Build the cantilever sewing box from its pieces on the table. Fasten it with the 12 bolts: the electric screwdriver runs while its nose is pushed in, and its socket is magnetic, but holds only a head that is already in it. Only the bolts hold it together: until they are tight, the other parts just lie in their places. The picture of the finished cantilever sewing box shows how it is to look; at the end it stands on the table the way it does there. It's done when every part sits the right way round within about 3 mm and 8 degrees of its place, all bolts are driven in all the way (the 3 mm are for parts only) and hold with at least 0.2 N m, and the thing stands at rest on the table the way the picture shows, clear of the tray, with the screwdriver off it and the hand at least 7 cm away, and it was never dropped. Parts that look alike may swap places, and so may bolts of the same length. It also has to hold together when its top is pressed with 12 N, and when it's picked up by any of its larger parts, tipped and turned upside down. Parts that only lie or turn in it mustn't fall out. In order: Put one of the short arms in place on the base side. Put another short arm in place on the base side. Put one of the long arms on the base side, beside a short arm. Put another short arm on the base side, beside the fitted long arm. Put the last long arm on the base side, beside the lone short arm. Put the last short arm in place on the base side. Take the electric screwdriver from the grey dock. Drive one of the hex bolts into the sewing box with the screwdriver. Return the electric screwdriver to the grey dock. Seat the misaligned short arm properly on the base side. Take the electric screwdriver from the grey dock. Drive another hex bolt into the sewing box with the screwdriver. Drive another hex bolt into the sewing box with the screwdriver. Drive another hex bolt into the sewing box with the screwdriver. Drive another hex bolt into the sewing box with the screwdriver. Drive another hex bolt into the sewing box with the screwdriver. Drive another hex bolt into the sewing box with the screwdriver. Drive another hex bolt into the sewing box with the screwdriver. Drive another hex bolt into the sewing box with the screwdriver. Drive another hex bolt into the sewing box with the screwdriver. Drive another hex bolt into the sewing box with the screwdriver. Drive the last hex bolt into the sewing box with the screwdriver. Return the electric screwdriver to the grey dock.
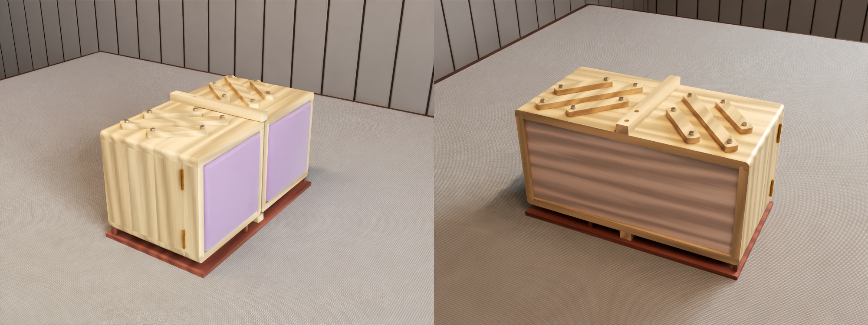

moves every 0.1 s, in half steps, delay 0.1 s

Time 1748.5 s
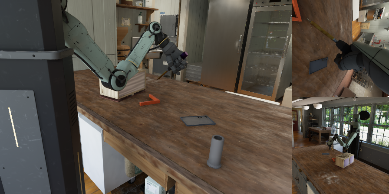C519 R547549502535566433569531566000t544576623i527550577m507548577r487545571e466554470

R473448577500474486500
R471446576501476484500
R466446578501476484500
R461450577499474483500
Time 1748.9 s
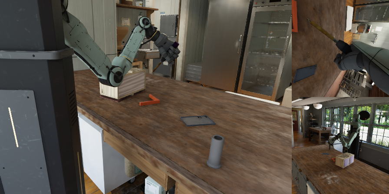C519 R542537519554559441558524578000t544576623i527550577m507548577r487545571e461552478

R461454577499474483500
R460458576501476484500
R457460577501476484500m500503497
R454464577501476484500i501506493
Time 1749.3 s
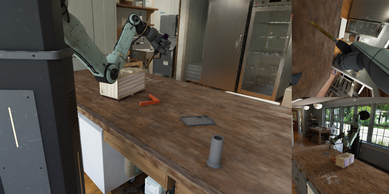C519 R534527537572550452545518587000t544576623i527550577m507548577r487545571e454550485

R450468577501476484500
R448470576501474484500
R446470575502474482500
R445472574502476482500
